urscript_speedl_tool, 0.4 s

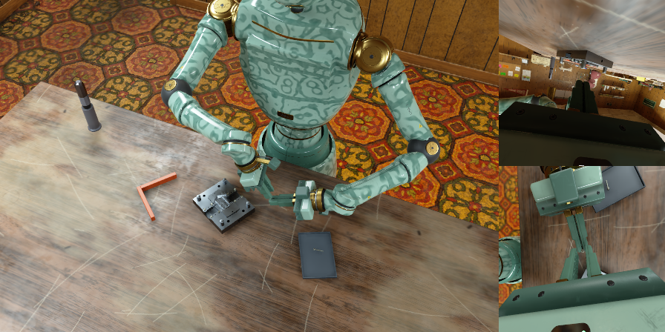R 35 1164 857, 41 91 -9, -22 0 -98, 15. L 51 1204 853, -94 29 20, -21 0 -98, 2. Base. Camera 1279, -1 77 63, 100 2 0

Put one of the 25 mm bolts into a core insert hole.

speedl(in_tool([0.001, 0.000, 0.029, 0.00, 0.00, 0.00]), a=5) # right
rq_move(220) # right
speedl(in_tool([0.000, 0.000, 0.000, 0.00, 0.00, 0.00]), a=5) # left
rq_move(255) # left
set_base([0.000, 0.000, 0.000])
